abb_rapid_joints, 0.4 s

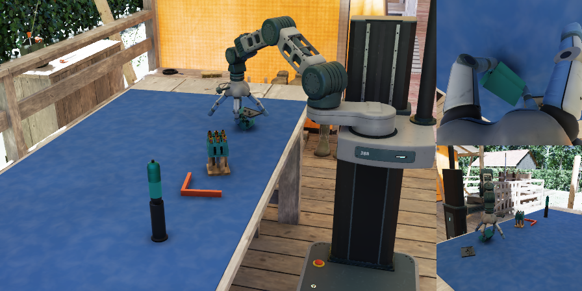R joints 86 42 54 71 1 55 40, -237 -548 54, -1 0 -100, -98 -18 1, 72, tips 0 -45 158, 118 0 143, 0 46 158, -117 0 144. Torso joints 570. Base. Camera 1767 15 823, -87 -28 -40, -30 95 -3
MoveAbsJ [86.3,41.9,53.5,71.1,1.1,55.0,40.2], vmax, fine, tool0;
g_MoveTo 71.9;
Set_thumb [0.0,-44.6,157.6];
Set_index [117.5,0.0,143.5];
Set_middle [0.0,46.3,157.6];
Set_ring [-116.9,0.0,143.7];
Set_torso [570.4];
Set_base [0.0,0.0,0.0];

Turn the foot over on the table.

MoveAbsJ [85.7,32.6,51.9,72.0,24.4,54.1,10.6], vmax, fine, tool0;
g_MoveTo 56.7;
Set_thumb [0.0,-42.5,157.2];
Set_index [117.6,0.0,143.3];
Set_middle [0.0,43.0,157.0];
Set_ring [-117.0,0.0,143.6];
Set_base [-0.1,0.0,0.0];
